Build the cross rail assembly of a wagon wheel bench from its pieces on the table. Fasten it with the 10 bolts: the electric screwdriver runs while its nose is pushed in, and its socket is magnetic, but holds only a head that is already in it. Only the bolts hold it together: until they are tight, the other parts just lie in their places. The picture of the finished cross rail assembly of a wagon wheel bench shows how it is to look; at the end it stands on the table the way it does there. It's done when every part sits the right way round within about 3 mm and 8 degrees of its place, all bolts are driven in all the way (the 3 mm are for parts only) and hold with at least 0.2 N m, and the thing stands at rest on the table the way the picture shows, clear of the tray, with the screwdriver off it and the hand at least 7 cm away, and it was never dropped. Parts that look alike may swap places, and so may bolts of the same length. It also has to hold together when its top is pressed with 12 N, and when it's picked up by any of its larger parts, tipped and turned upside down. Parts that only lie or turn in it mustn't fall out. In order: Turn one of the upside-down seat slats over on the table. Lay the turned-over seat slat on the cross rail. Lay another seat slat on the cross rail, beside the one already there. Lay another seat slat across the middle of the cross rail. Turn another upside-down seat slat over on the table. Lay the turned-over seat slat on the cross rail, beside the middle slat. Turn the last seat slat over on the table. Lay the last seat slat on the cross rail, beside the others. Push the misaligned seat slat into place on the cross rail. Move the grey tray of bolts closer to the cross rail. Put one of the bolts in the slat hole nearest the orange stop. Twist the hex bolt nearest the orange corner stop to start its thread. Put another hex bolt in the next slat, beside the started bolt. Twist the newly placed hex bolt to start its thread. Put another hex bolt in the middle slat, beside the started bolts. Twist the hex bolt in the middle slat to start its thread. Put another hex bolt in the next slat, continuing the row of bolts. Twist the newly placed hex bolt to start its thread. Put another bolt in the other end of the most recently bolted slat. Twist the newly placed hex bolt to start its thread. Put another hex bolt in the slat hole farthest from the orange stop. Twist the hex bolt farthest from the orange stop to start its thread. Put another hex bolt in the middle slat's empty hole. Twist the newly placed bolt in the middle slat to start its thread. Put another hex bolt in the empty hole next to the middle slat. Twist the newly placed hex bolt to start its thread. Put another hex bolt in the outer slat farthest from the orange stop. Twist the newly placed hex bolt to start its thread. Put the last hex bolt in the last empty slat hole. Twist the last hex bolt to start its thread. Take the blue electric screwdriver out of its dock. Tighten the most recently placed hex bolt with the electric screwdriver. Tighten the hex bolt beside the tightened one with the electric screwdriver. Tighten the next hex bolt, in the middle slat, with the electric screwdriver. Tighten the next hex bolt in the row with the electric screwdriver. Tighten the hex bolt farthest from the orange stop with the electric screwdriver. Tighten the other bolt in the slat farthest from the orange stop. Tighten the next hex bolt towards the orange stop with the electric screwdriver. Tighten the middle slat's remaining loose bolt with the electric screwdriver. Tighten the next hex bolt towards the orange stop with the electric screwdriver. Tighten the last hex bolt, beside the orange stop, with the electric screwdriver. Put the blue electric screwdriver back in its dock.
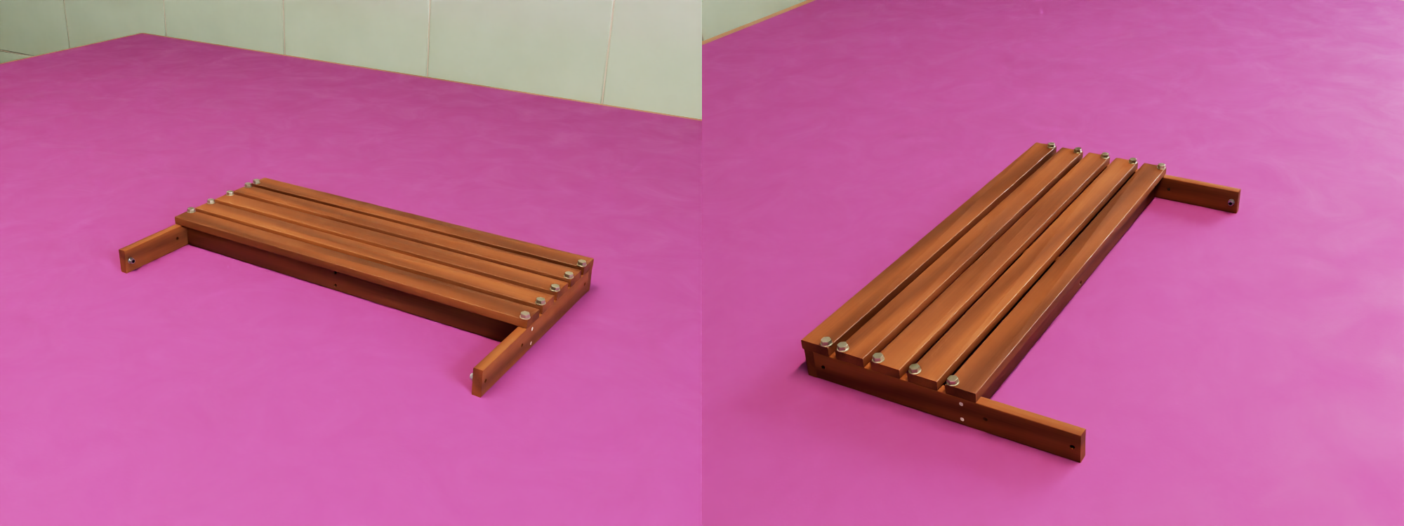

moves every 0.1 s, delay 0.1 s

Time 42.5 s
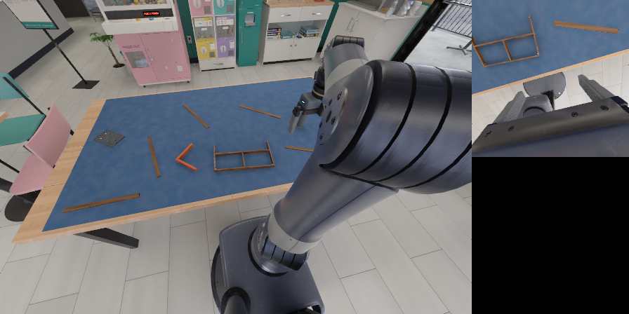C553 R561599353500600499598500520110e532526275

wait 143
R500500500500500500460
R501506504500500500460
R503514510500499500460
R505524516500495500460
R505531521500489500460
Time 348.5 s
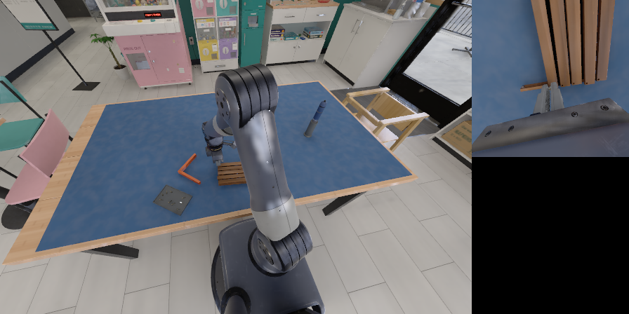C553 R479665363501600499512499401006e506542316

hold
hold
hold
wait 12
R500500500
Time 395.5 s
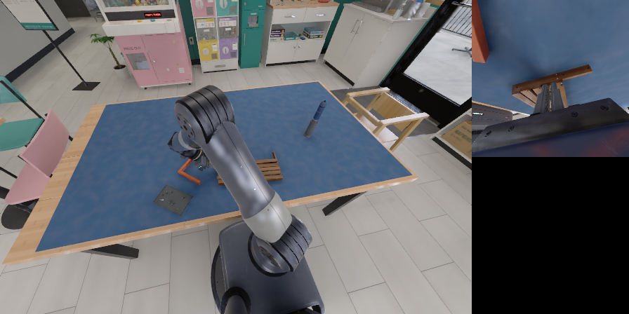C553 R478664357558581506489501599006e485554315

R501500500501500494500
R501501499500500495500
R501502499
R501502500
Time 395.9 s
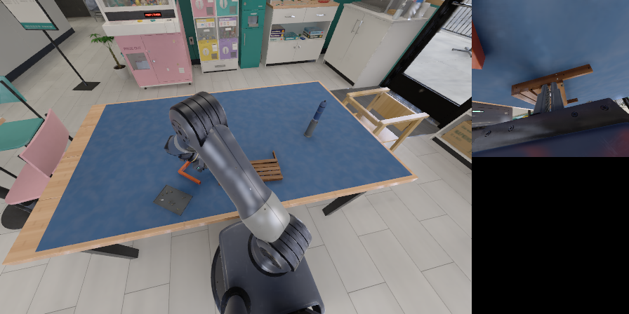C553 R478666359565576506489501599006e482558318

R501502500
R501502500
R501501499
R501501499
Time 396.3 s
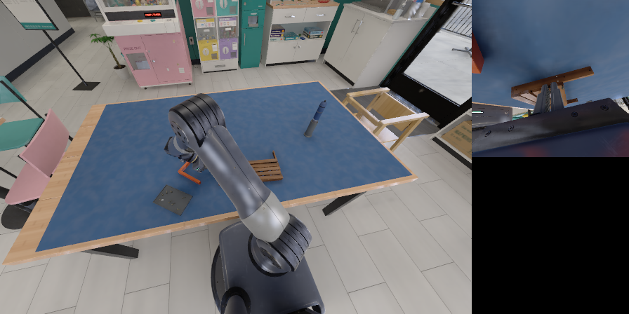C553 R478666357565576506489501599006e481557316

hold
R501502500
hold
hold
hold
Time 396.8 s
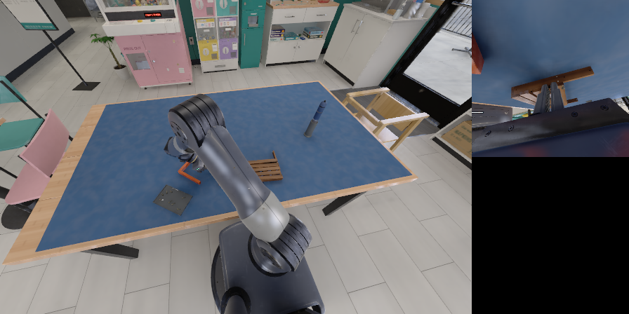C553 R478666357566575506489501599006e481557316

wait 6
R501502500500500501505
R501501499
hold
hold
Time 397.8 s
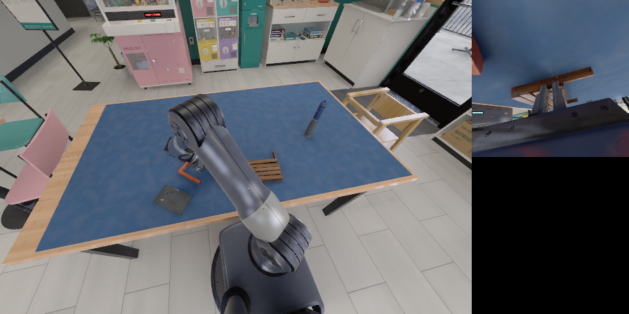C553 R478667359565576506489501599011e481558318

R502498500500500501500
R502495500500500503500
R502493500500500508500
R502495500499500514500
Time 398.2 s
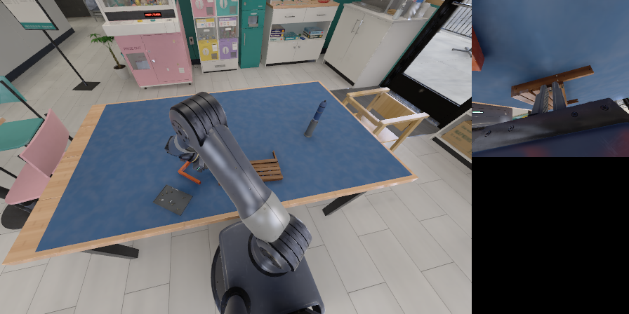C553 R479666360561579506489501599011e484555317

R502497500498500519500
R502497500498500521500
R502496500498500523500
R502496500498500524500
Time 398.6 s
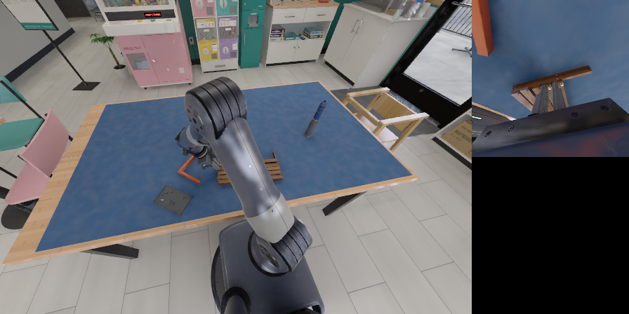C553 R479664357534594503488501599011e496545313

R502495500498500523500
R503495500498500521500
R502496500498497517500
R501498500498487510500
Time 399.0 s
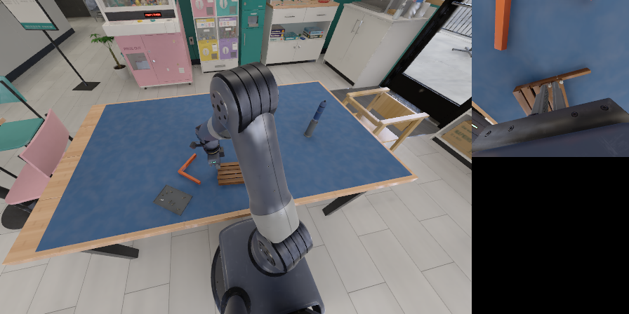C553 R480662357503600500487500599011e507539311

R500499500499476503500
R501500499500465500500
R501501499501458500500
R501501500500455500500
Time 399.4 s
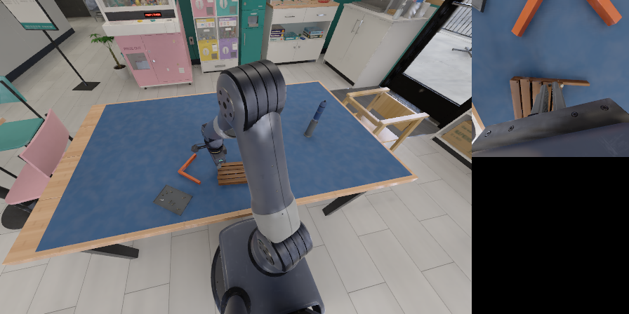C553 R480662357500600500441500581011e508539311

R501501500500454500500
R501501499501456500500
R501501499501455500500
R500500500500454500500
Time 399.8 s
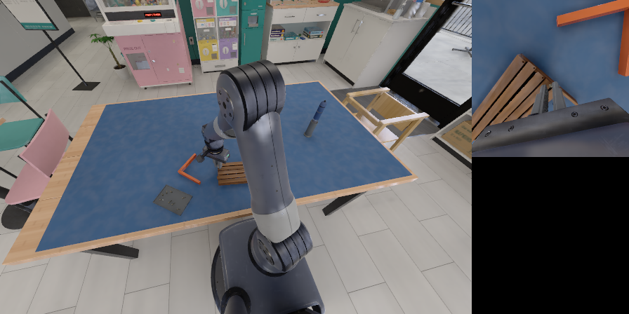C553 R480663357500600500403500525011e508539311

R500500500500458500500
R501500500500466500500
R501500499500476500500
R501499500501488500500
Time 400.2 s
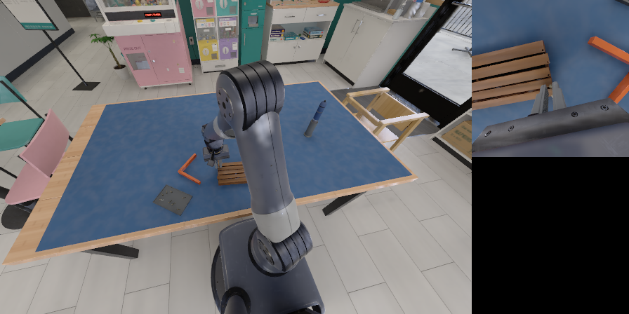C553 R480663357500600499404500473011e508539311

hold
R500499499500500500500
R500500499
hold
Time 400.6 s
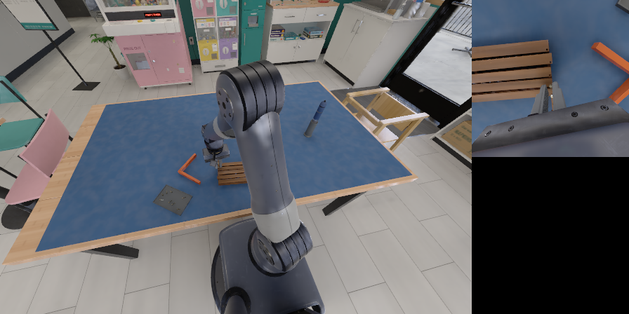C553 R479663357500600500405500470011e508539311

hold
R501499500
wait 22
R500500499502500501500
R500502499506500502500
R500503499508500502500
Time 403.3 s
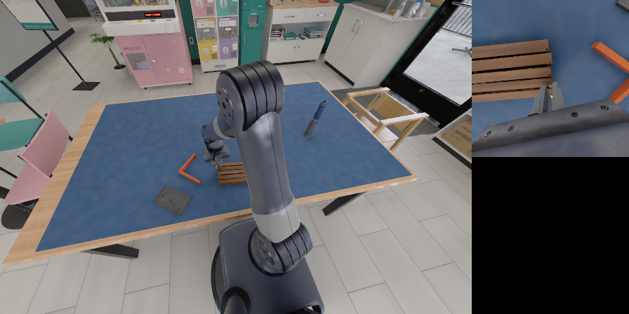C553 R479663357499600502404500471011e508538310

R500503499508500502500
R500502499506500501500
hold
hold
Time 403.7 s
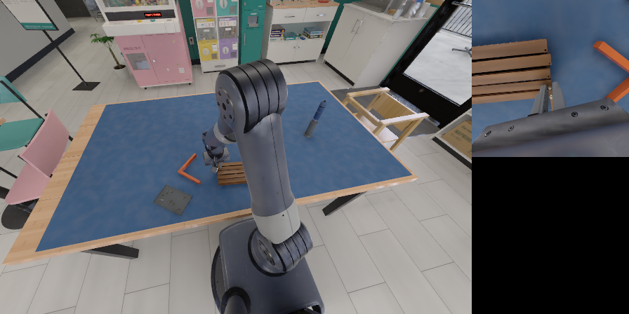C553 R479665357498599512404501471011e508537309

hold
R501499500500500500496
hold
R501500500500500501497
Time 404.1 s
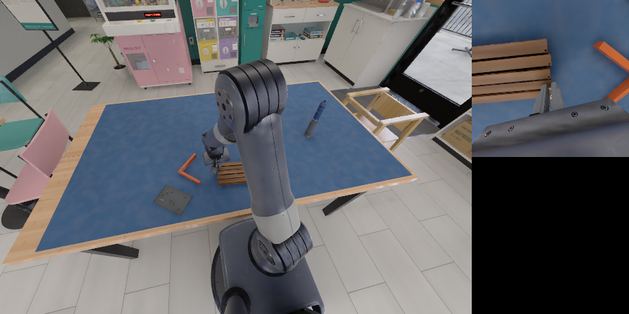C553 R479665357498599512404501471007e508537308

hold
R501500500500500500500
R501500500500500500497
R501500500499500499500
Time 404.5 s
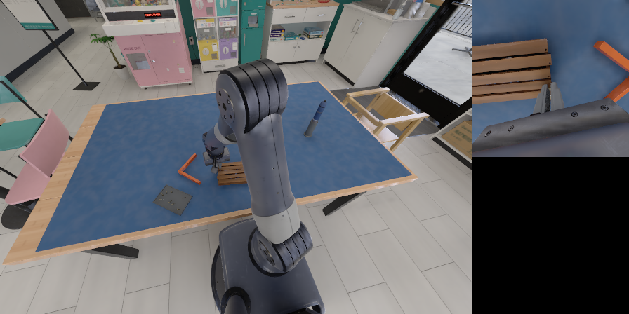C553 R479665357497599512404501471006e508537309

R501501500496500499500
R500502500493500499500
R500502500491500498500
R500503500492506498500
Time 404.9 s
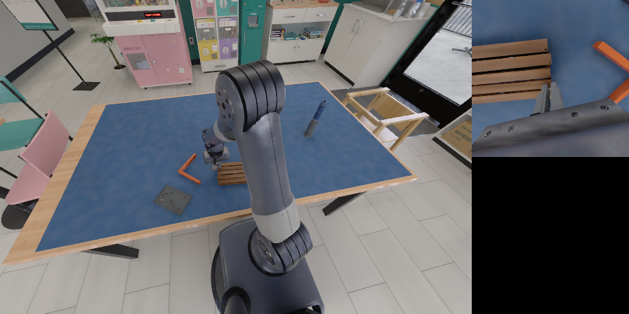C553 R479665357499600503404500471006e507539311

R501503500496518500500
R501503500499532500500
R501503500500544500500
R501503499500552500500
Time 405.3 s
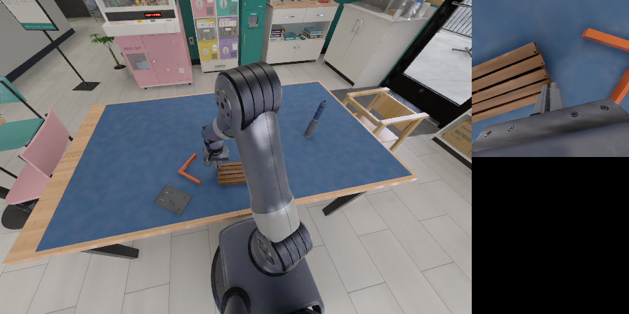C553 R479665358500600499401500515006e507540313

R501503498500554500500
R501503499500554500500
R502502499499555500500
R502502499499555500500
